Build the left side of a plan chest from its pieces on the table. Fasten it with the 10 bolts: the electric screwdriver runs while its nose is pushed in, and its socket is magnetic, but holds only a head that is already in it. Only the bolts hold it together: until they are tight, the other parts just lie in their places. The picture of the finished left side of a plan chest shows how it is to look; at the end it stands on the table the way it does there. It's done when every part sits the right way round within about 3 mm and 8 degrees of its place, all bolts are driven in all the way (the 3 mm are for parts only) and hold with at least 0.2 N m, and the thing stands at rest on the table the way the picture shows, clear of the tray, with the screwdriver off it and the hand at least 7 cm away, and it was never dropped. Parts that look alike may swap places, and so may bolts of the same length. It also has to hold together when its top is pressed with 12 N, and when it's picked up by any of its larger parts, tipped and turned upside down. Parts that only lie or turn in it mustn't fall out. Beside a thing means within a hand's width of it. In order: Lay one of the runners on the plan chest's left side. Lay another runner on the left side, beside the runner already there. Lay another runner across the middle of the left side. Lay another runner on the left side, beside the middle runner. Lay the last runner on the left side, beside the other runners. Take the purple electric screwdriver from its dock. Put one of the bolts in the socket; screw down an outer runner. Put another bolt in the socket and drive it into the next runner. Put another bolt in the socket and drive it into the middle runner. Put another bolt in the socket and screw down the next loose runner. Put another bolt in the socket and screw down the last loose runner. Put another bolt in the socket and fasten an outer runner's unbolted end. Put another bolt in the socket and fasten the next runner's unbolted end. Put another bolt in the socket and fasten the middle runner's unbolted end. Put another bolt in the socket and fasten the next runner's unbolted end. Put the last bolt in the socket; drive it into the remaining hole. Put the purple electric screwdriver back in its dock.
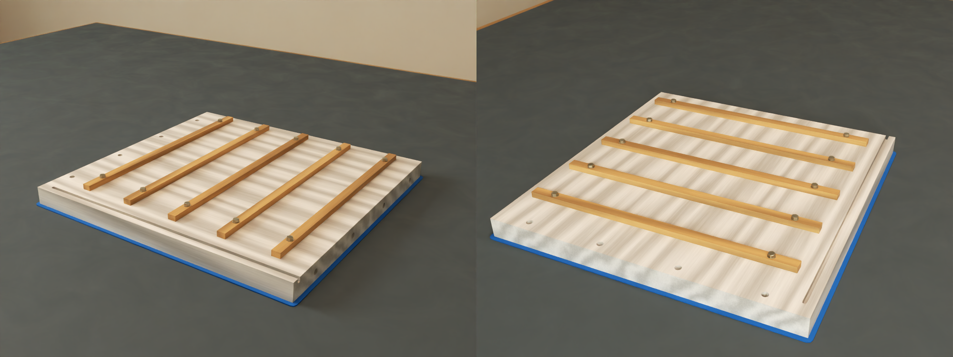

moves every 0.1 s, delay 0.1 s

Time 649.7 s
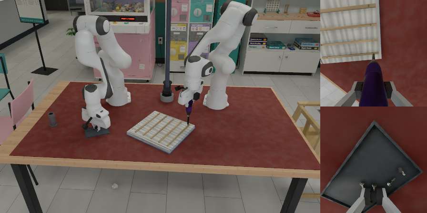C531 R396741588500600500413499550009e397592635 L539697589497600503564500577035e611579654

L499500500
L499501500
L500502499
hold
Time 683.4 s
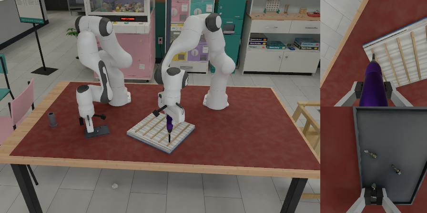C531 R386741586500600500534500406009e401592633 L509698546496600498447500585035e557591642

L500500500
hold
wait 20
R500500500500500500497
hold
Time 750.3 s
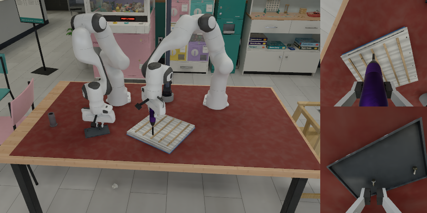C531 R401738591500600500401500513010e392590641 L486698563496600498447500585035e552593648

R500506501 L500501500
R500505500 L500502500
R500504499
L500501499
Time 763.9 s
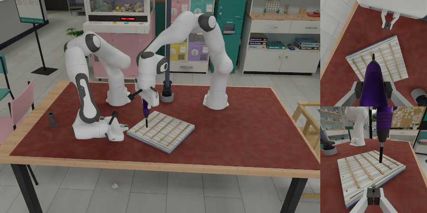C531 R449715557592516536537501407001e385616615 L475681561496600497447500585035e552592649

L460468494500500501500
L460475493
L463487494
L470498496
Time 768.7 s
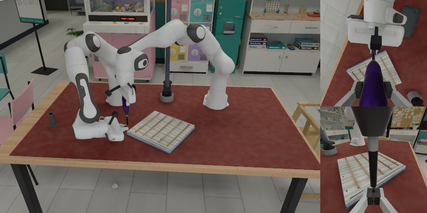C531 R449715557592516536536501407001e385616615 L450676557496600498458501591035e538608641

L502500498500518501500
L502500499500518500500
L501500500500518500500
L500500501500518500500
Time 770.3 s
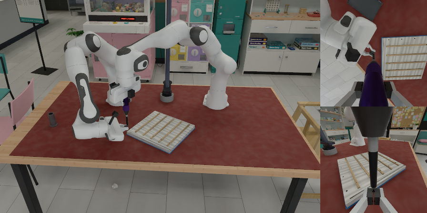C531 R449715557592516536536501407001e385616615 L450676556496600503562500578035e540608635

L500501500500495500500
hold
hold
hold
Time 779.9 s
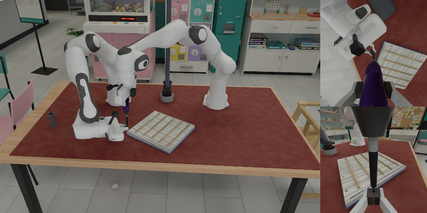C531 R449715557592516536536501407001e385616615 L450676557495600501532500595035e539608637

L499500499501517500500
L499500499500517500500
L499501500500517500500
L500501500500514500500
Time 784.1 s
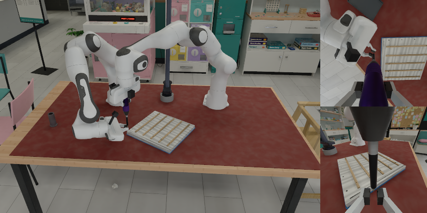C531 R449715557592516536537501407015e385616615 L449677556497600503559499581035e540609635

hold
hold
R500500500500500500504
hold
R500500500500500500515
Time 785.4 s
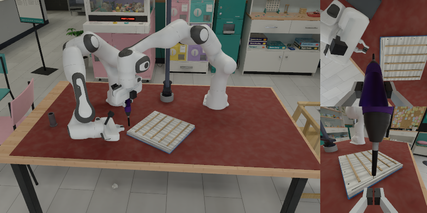C531 R443714555592517535537494407000e383617616 L453679558496600503559500581035e542605637

R486503491472494498500 L536521521501503500500e520476517
R489503492469492497500 L535523520501503500500
R489503493468490497500 L529522516
R489503493468489498500 L520519510500502499500
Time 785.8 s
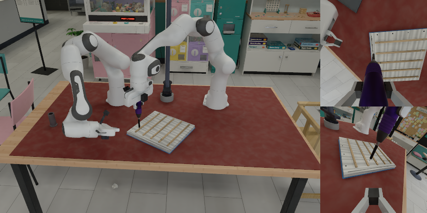C531 R437715551590528535544457421000e381616618 L467688567495600503563501578035e550595644

R489504493468489498500 L511516507
R488504494469488498500 L504511504
R487504494469487498500 L502506501
R488503493470485498500e494498506 L500502500
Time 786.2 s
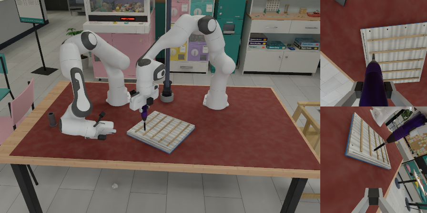C531 R432717548585541533552425459000e380615620 L473695570496600503564500577035e552593644

R487503494470484499500 L500500500
R486503494471484499500
R486503495471483499500
R485504497472482499500
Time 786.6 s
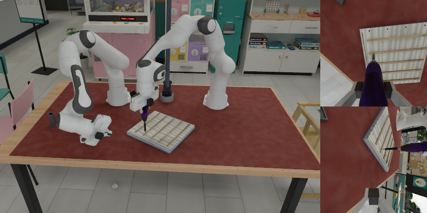C531 R426718546578554531554416509000e378614622 L473696570496600503564500577035e552594644

R486503499473481499500
R486504501474480500500
R486504502474479500500
R485503502474478500500
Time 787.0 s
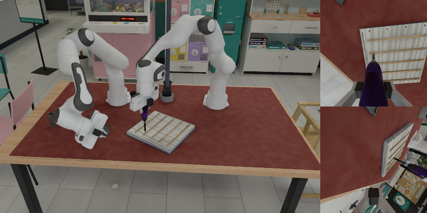C531 R420720545571565528543429557000e376612625 L473696570496600503564500577035e552594644

R484503502475477500500
R485503503476476501500
R485504504477476501500
R485504505478475501500
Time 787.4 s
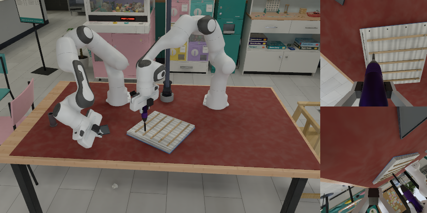C531 R413721546562575524516458589000e374610629 L473696570496600503564500577035e552594644

R484504507479474502500
R484503508480474502500
R484503508481473502500e493496512
R485504509481472503500
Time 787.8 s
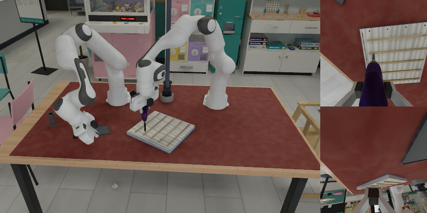C531 R407723548552583520479490597000e372608633 L473696570496600503564500577035e552594644

R486504511482472503500
R485503514483472503500
R484503515484471504500
R485503516485470504500
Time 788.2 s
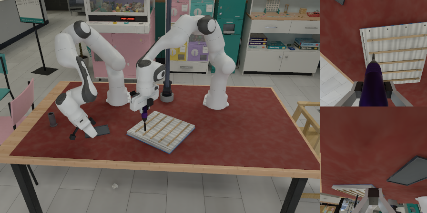C531 R400724553540590515440514579000e369605639 L473696570496600503564500577035e552594644

R487503517487470504500
R487502518487470505500
R487502519488469506500
R486503522489469506500
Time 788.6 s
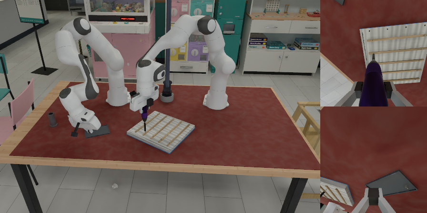C531 R394725560528595510411522540000e368602645 L473696570496600503564500577035e552594644

R486503525490469506500
R485504529492469506500
R485505532493468507500
R485505532494469507500
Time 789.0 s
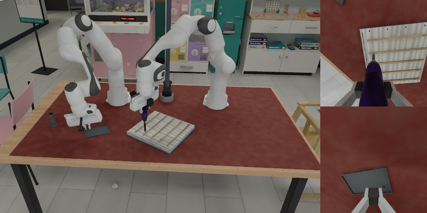C531 R388727571515599506402516491000e369597653 L473696570496600503564500577035e552594644

R486505530495471507500
R488508525496475506500
R490512519498481504500
R494515512499488503500
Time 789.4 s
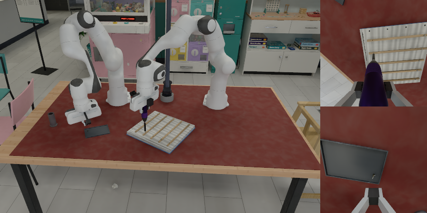C531 R382729583503600501415503448000e373593658 L473696570496600503564500577035e552594644

R497517506500494502500
R499515502500498501500
R499511501
R500506500
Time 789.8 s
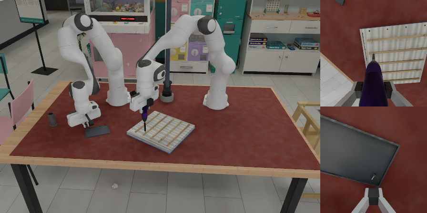C531 R381736587500600500422500438000e369596656 L473696570496600503564500577035e552594644

hold
hold
hold
hold
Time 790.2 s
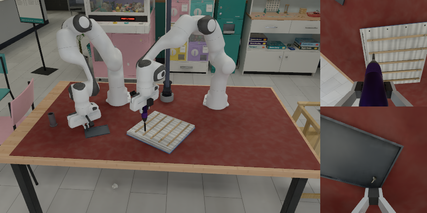C531 R381737587500600500421500438000e368597655 L473696570496600503564500577035e552594644

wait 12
R500502500
R500504501500501500500 L500500501
R500505501
R500504499 L500500501
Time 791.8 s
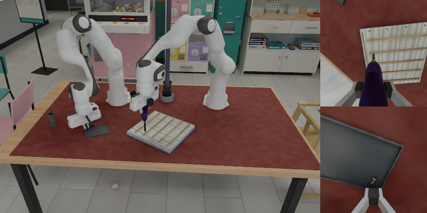C531 R381738587500600500421500439000e368598654 L473696570496600503564500577035e552594644

R501503498 L500501500
R503501497 L500503500
R503500497
R503500496
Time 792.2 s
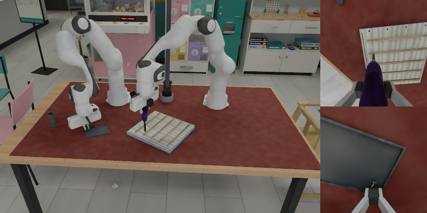C531 R381740586500600500421500439000e367599653 L473697570496600503564500577035e552594644

R503500497
R503500497
R503500497
R503500496
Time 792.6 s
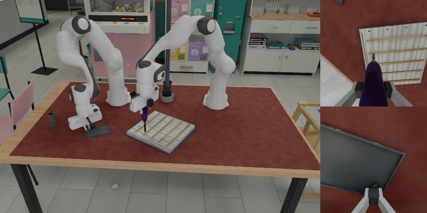C531 R382740585500600500421500439000e367599652 L473697570496600503564500577035e552594644

R502500496
R502500496
R503500496
R503499496
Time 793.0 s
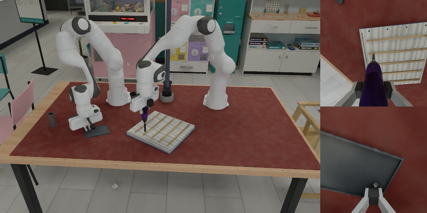C531 R383740583500600500421500439000e367600651 L473697570496600503564500577035e552594644

R503499497
R503499497
R503500496
R503500496
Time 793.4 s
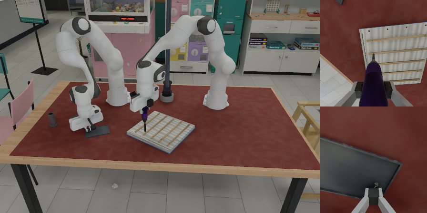C531 R385739582500600500421500439000e367600650 L473697570496600503564500577035e552594644

R501498499e498501502
R499497501500500500514
R499496502500500500510
R501496501
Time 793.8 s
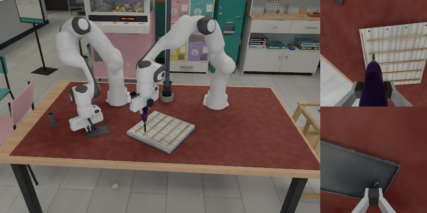C531 R385739581500600500421500439000e367600651 L473697570496600503564500577035e552594644

hold
hold
R500500500
hold
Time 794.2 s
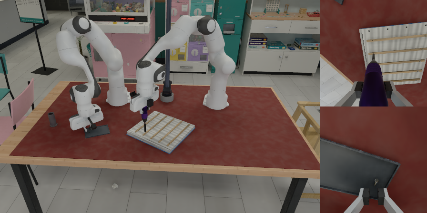C531 R385738581500600500421500439014e368599651 L473697570496600503564500577035e552594644

hold
hold
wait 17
R500501500500509500500
R499503499500523500500 L500500500
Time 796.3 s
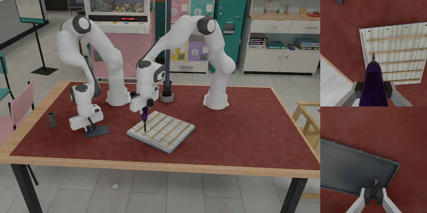C531 R385738581500600500421500439010e368599651 L473697570496600503564500577035e552594644

R498506499500523500500 L500501500
R499507500500512500500 L500502500
R500506501 L500501500
R500503500 L500501500
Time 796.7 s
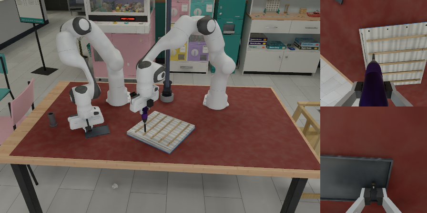C531 R385740581500600500407500462010e368600649 L473698570496600503564500577035e551594644

L500501500
hold
hold
hold
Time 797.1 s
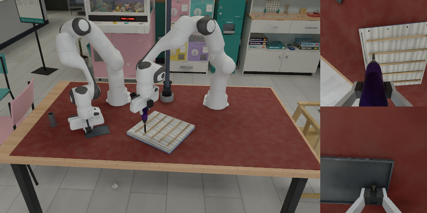C531 R385741581500600500408500462010e367601648 L473699570496600503564500577035e551594644

hold
hold
hold
hold
hold
hold
hold
hold
hold
hold
hold
hold
hold
hold
hold
hold
hold
R500501500
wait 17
R500500500500500500497
R500500500500500500509
hold
hold
R500500500500500500497
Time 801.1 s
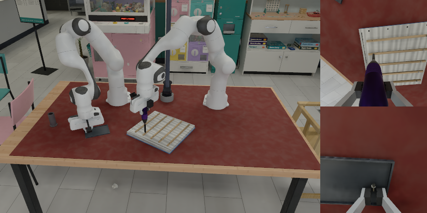C531 R385741581500600500408500462009e367601648 L473699570496600503564500577035e551594644

hold
hold
hold
R500500500500500500497
hold
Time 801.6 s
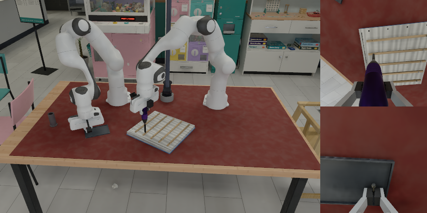C531 R385741581500600500408500462002e367601648 L473699570496600503564500577035e551594644

hold
R500500500500500500509
hold
hold
hold
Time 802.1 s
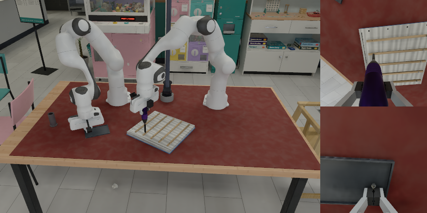C531 R385741581500600500408500462002e367601648 L473699570496600503564500577035e551594644

hold
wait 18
R500500500500500500490
R500497500 L500501500
R500492500 L501503500
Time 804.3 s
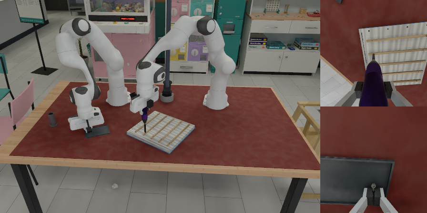C531 R385741581500600500408500462002e367601648 L473699570496600503564500577035e551594644

R501486500500501500500 L501504500
R502482500500503499500 L501505500
R504480499501508498500 L500505500
R506480498502514496500 L500506500
